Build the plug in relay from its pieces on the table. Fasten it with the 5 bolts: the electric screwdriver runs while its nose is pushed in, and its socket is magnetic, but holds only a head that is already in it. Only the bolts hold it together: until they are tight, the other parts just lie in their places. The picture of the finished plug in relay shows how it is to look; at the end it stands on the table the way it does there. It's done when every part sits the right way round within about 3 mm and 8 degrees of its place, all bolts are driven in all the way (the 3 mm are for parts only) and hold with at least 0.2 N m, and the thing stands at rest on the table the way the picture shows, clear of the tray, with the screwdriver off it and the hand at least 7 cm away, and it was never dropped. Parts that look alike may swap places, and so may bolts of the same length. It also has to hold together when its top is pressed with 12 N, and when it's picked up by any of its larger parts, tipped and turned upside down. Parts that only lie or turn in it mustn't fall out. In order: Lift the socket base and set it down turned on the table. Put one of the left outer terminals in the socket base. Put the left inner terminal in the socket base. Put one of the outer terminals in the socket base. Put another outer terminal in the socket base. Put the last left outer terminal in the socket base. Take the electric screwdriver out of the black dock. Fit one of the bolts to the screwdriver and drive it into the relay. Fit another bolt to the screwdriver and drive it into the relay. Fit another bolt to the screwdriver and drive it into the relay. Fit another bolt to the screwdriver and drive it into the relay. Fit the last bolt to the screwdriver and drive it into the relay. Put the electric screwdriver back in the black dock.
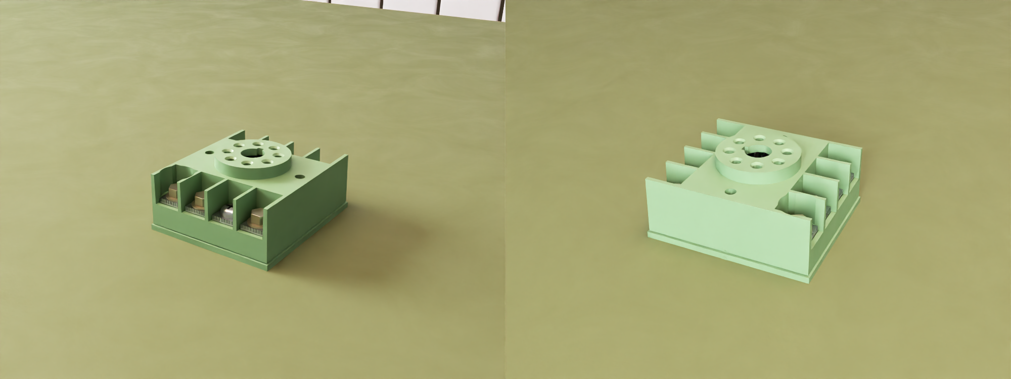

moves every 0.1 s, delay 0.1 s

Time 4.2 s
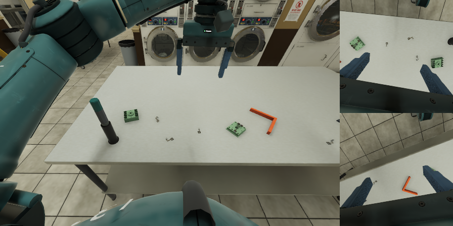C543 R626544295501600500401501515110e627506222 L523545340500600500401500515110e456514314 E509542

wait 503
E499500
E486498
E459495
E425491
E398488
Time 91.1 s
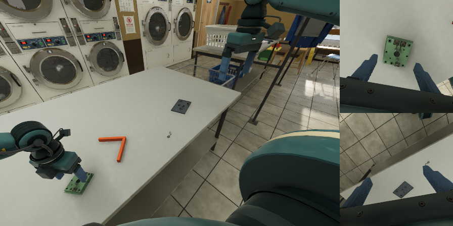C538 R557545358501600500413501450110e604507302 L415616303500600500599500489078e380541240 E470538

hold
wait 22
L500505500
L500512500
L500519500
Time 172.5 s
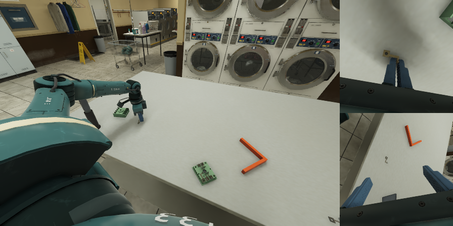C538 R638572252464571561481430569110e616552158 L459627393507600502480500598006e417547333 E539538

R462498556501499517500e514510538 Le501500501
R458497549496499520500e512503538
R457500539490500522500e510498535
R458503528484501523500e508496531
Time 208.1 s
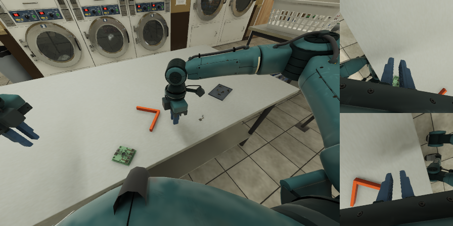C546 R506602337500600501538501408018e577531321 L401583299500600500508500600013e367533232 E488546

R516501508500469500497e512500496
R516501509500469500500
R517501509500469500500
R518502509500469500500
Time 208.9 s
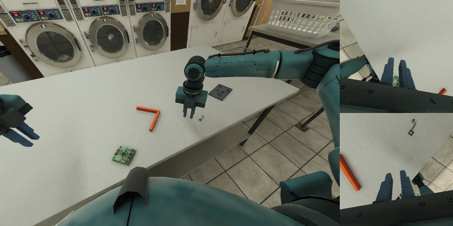C546 R521604344499600500597501478018e589533316 L401583299500600500508500600013e367533232 E488546

R521503510500470500500
R523505511500471500500
R524508512500472500500
R525511512500475500500
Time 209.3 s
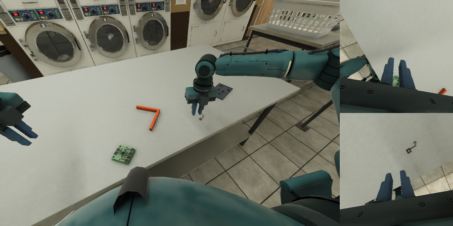C546 R531605349499600500598501522018e595533313 L401581299500600500508500600013e367533232 E488546

R525514512500479500500e510504494
R520518509500485500500
R513521505500492500500
R506520502501497499500
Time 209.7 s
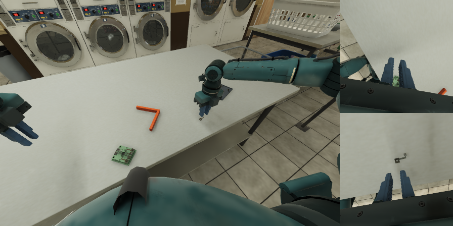C546 R541612353499600499588501548018e599536311 L401582299500600500508500600013e367533232 E488546

R501514501
R500508500500500500500
hold
hold
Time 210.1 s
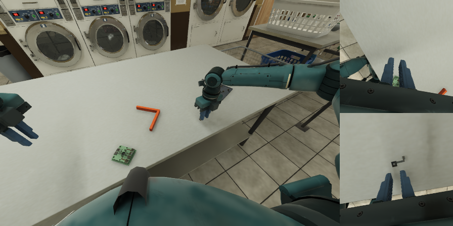C546 R542617354500600500587501549018e599539311 L401582299500600500508500600013e367533232 E488546

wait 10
R499501501
R498506502
R496511503
R497512503
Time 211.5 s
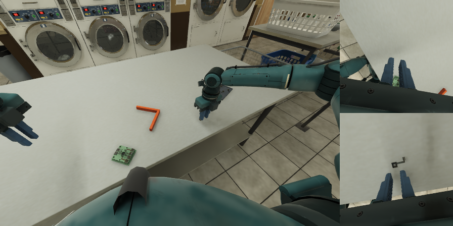C546 R541618354499600500587501549018e598540311 L401582299500600500508500600013e367533232 E488546

R498510502
R500508500
R500505499
R500503500
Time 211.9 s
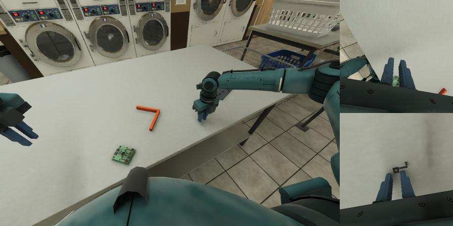C546 R540623355499600500587501549018e597542312 L401582299500600500508500600013e367533232 E488546

R500502500
R500502500
R501502500
R501502500
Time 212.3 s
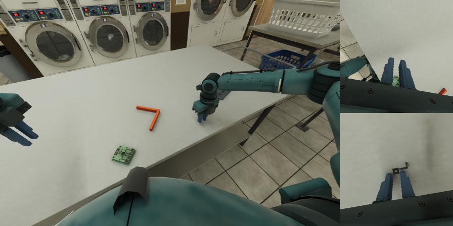C546 R540624355499600500587501549018e596542312 L401582299500600500508500600013e367533232 E488546

hold
hold
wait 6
R500501500500500500497
hold
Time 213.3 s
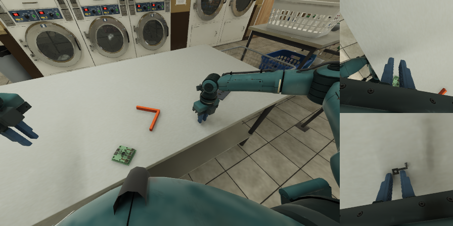C546 R540624355499600500587501549018e597543312 L401582299500600500508500600013e367533232 E488546

R500501500500500500497
hold
R500501500500500500497
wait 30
R500498500
R500491500
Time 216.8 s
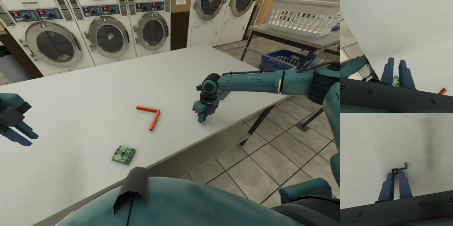C546 R540624355499600500587501549012e597543312 L401582299500600500508500600013e367533232 E488546

R498482499e502489499
R491475494
R481474489500502500500
R470478484500504500500
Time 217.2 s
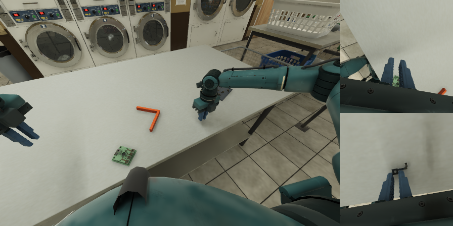C546 R540620354499600500587501549012e597540312 L401583299500600500508500600013e367533232 E488546

R462481481500506500500
R459484479500507500500e477491512
R459487478499509500500
R458491477499511500500
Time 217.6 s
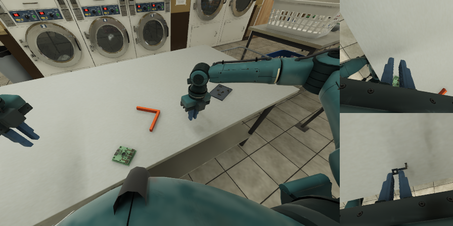C546 R524610346499600500591501542012e590536316 L401583299500600500508500600013e367533232 E488546

R458493477500512500500e470494511
R459494476500512500500
R460493477500513500500
R460494478500513500500
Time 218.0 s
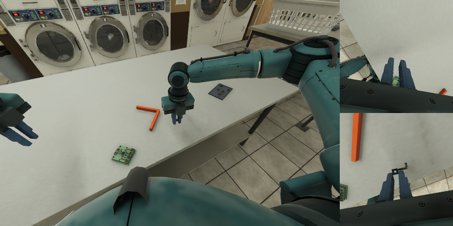C546 R507606337500600500596500527012e577533321 L401582299500600500508500600013e367533232 E488546

R460496479500513500500
R459497478500514500500e462496504
R459497477500514501500 Le500497499
R459498478500513501500
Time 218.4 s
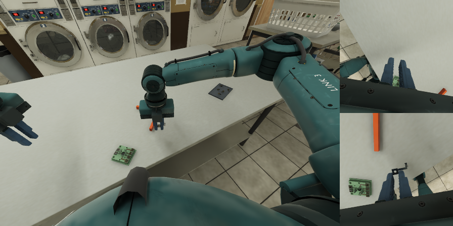C546 R487603326500600500600500505012e561531323 L401581299500600500508500600013e367533232 E488546

R459499478500512500500
R458502477500512500500
R458503478500511500500
R459506478500509500500e458504490
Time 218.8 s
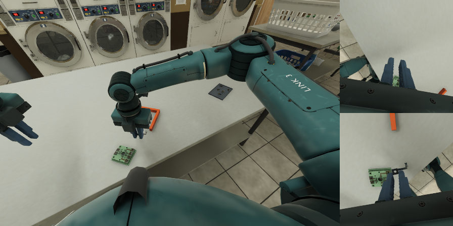C546 R469603316500600500599500485012e542532323 L401582299500600500508500600013e367532232 E488546

R459509477500507501500
R461513479500506501500
R467516483500504500500
R478519489
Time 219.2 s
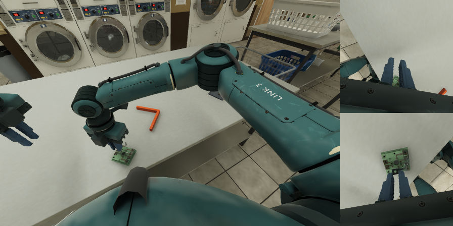C546 R451607306500600500596500474012e524536317 L401582299500600500508500600013e367532232 E488546

R489519494
R496516498500500501500
R500512500e499503499
Le500501500
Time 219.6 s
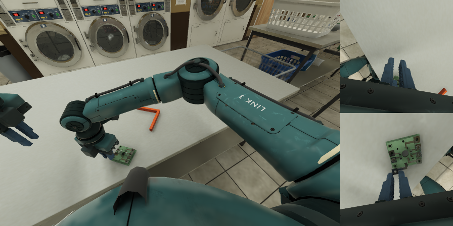C546 R445615303500600500596500472012e517542314 L401582299500600500508500600013e367532232 E488546

hold
R500500500
hold
hold
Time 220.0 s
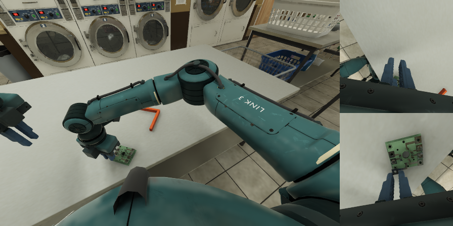C546 R445616303500600500596500472012e517542314 L401582299500600500508500600013e367532232 E488546

hold
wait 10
R500501500
R501505500e499498500
R501508500 Le500500500
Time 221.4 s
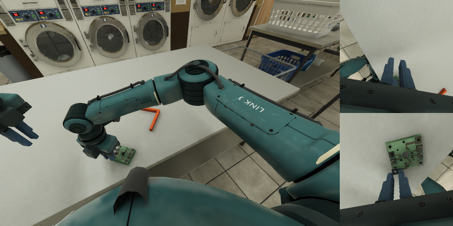C546 R445616303500600500596500472012e517542314 L401582299500600500508500600013e367532232 E488546

R500507499e499503499
R499505499501499500500
R500506499
R500504500
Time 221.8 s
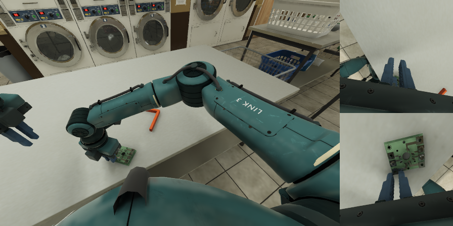C546 R445620303500600501596500473012e516543313 L401582299500600500508500600013e367532232 E488546

R501502500
hold
R500501500
hold
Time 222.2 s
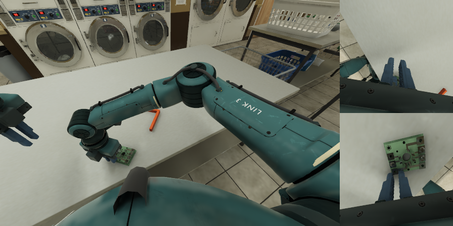C546 R445621303500600501596500473012e516544313 L401582299500600500508500600013e367532232 E488546

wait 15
R500500501
hold
R500500501
hold
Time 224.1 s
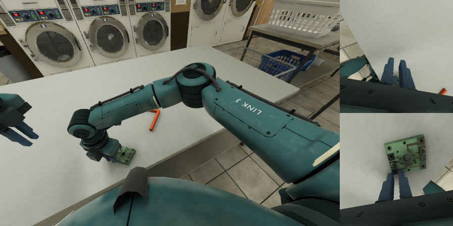C546 R445621303500600501596500473012e516544313 L401582299500600500508500600013e367532232 E488546

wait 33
R500500499
hold
hold
hold
hold
hold
hold
hold
hold
hold
hold
hold
hold
hold
hold
hold
hold
R500500500500500500505
hold
hold
hold
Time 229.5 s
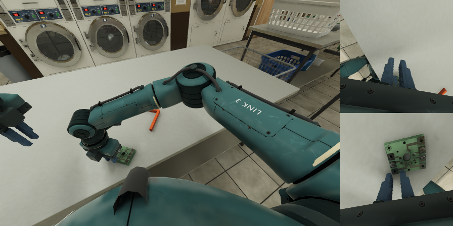C546 R445621303500600501596500473017e516544313 L401582299500600500508500600013e367532232 E488546

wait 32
E506499
E526496
E558490
E592484
E619480
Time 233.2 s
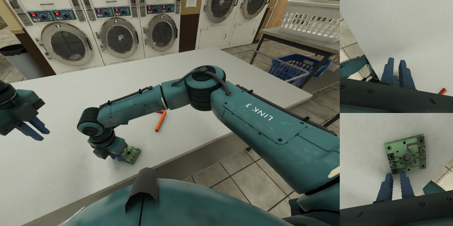C545 R453621308500600501593500464017e524544311 L408583308500600500518500598013e368533245 E493545

E635477
E637476
E625478
E600483
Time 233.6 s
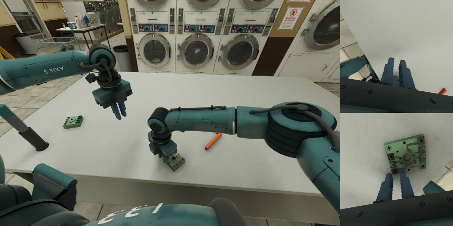C540 R501623320500600501561500421017e564546286 L463585344500600500566500575013e396535311 E525540

E565489
hold
hold
hold
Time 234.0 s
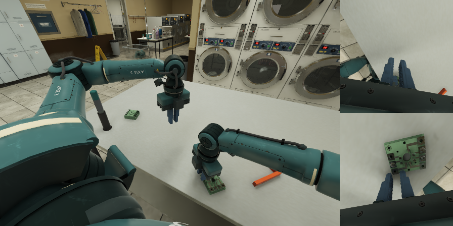C536 R532625314501600501530500404017e580548260 L505586350500600500588500547013e431536342 E545536

hold
hold
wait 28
R500495500 L497501503
R500487500 L492503509500499500500
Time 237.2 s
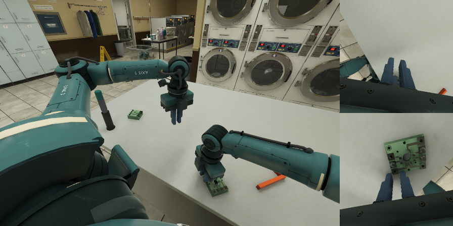C536 R534625314501600501528500404017e580548259 L507586350500600500589500546013e433536343 E546536

R503478497 L485506516500498500504
R508471491 L478508523500497500500
R517470482 L472509529500494500513
R525475473e531480478 L469509532500491500500
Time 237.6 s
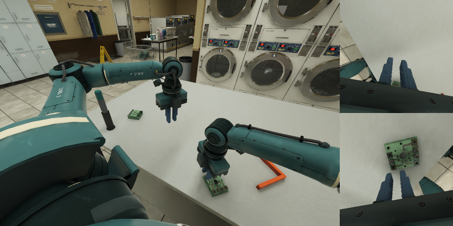C536 R535616312501600501528501404017e584543257 L501588356500600500587500548017e428538340 E546536

R531480468 L469508533500489500516
R533483465 L470508533500487500500
R533485463e533486464 L471507532501486500514
R534487463 L471507532501485501500e493501495
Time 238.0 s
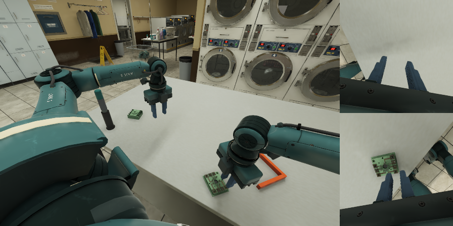C536 R548605299501600501528501404017e599535245 L487591370501600499578500562041e421541336 E546536

R535488462 L470507532500484501514
R535489462 L471507531500484500500
R535489462 L471507531501484500515
R535489463 L471506532501484500500
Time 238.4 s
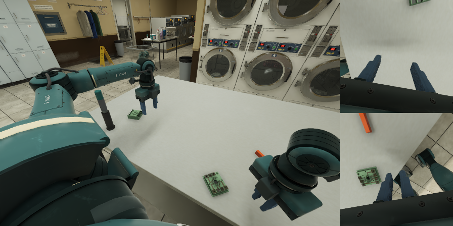C536 R563600282501600501528501404017e612530227 L474595384500600499561500579064e418542335 E546536

R535490463 L471507532500484500511
R535491462e513497446 L471509531500485500500
R535493462 L471511531501486501500
R535493462 L471513532501487501500
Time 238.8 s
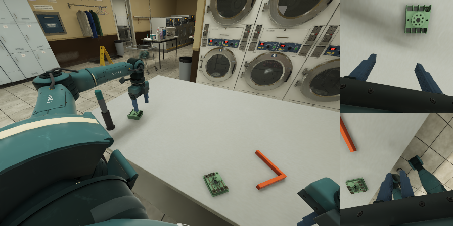C536 R578595266501600501528501404017e620529203 L461598398501600499541500591084e420542336 E546536

R535493462 L472516532501489500500
R534493463e496504445 L474520530501492500500e522500513
R533492463500500500500 L479524524500495500500
R532490465 L489524515501498500500
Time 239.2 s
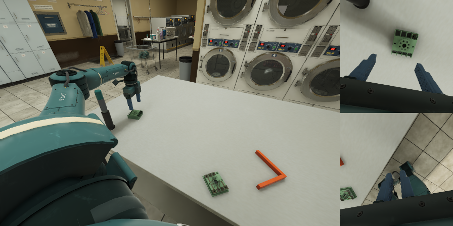C536 R594592249501600501528501404017e620530178 L448605412500600500525500597084e428542341 E546536

R530489468 L495524507501499501500
R527489472 L498518503
R521491479 L500510501
R514494486
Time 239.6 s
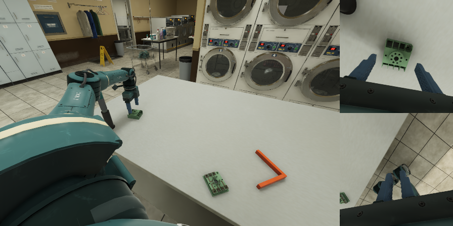C536 R607587235500600502528501404017e615534159 L444614416499600500522500598084e434545344 E546536

R507497492
L500500500
hold
hold
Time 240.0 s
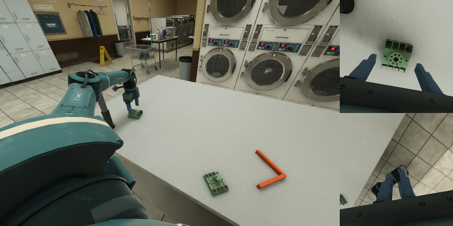C536 R610585231500600501528501404017e613535155 L444615416499600500522500597084e434545344 E546536

hold
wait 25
L501505500
L502512500
L502517500
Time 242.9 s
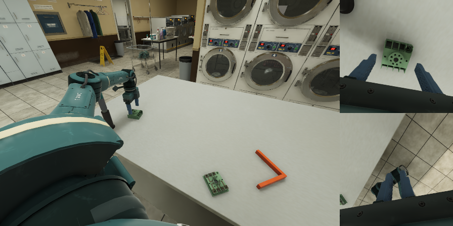C536 R610585231501600501528501404017e613535155 L444616416499600500522500598084e434545344 E546536

L501520500500500499500
L500518500
L500514500
L500509500
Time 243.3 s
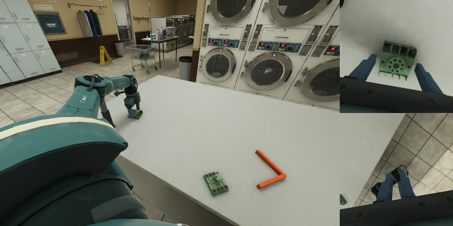C536 R610585231501600501528501404017e613535155 L445624416500600500522500597084e437549345 E546536

hold
hold
L500500499500500500494
hold
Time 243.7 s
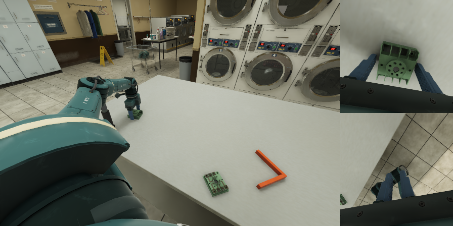C536 R610585231501600501528501404017e613535155 L445626416500600500522500597084e438550345 E546536

L500500500499500500494
hold
L500500500500500500494
hold
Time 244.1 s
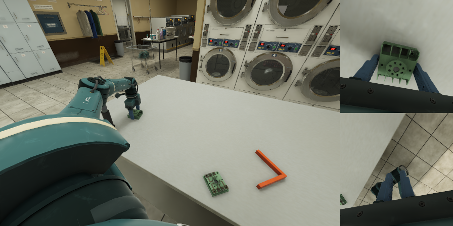C536 R610585231501600501528501404017e613535155 L445626416500600500522500597074e438550345 E546536

L500500500500500500494
hold
L500500500500500500494
hold
L500500500500500500494
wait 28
E493501
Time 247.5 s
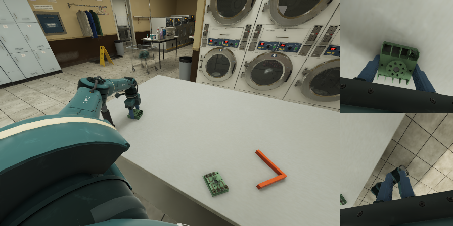C536 R610585231501600501528501404017e613535155 L445626416500600500522500598065e438550345 E546536

E471506
E439514
E406521
E384526
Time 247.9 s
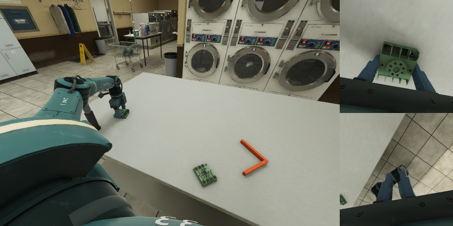C538 R609584248500600501543501410017e623534174 L416626405500600500507500600065e420549334 E537538

E377527
E388525
E415519
hold
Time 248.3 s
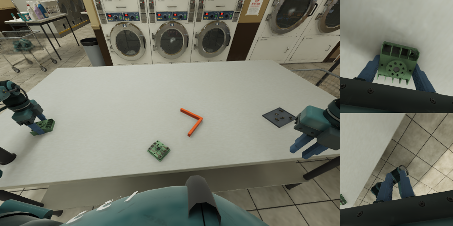C545 R585582299500600501581501442017e634532242 L341623342500600500457500590065e379547282 E508544

hold
hold
hold
hold
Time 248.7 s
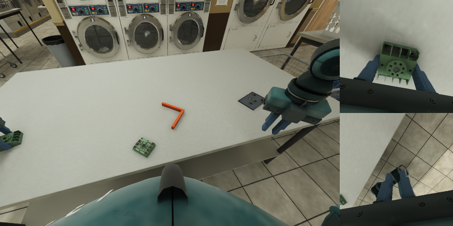C546 R576581309500600501588501452017e632531257 L328623323500600500447500585065e373546268 E501546

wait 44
L500499500
L500493500
L500485500
L505478500
L511475499
